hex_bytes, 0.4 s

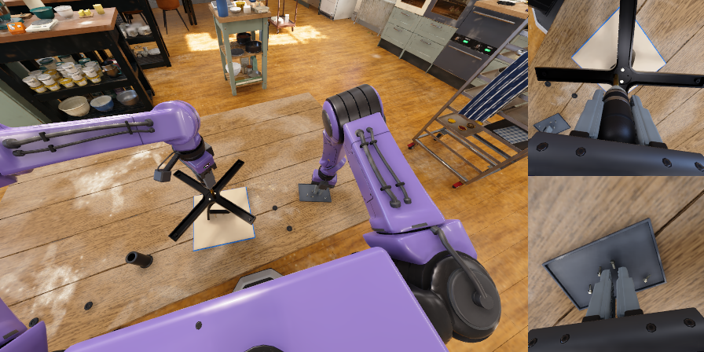R 253 724 404, -2 100 -6, 97 0 -25, 10. L -173 438 285, -1 100 1, -77 -1 64, 35. Base. Camera 751, 0 83 56, 100 0 0

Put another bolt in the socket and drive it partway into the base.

800800800800800800E517FF80182C800800800BCC800800800
